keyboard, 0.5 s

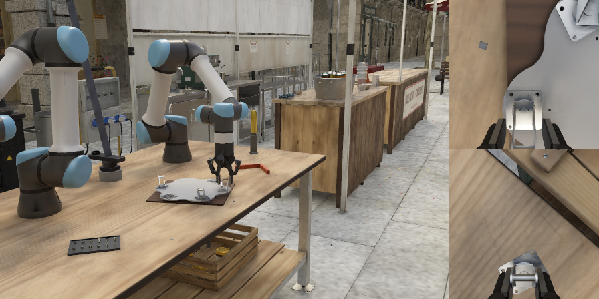R -682 460 1140, 0 100 -1, -99 0 -16, 21. L -9 515 1714, 0 100 0, -98 0 18, 39. Camera 576, 0 23 97, 100 2 0

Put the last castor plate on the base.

R> d60 r12 w87 q19 x8 L> d1 r46 w12 q2
